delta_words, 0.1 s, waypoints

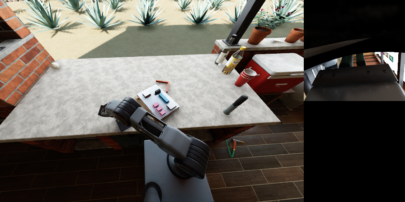R -154 686 349, 88 47 1, -1 0 100, 12. Base. Head -4 54. Camera 716, 0 81 59, 100 0 0

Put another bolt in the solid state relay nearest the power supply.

R down 4 B500500500 E499500
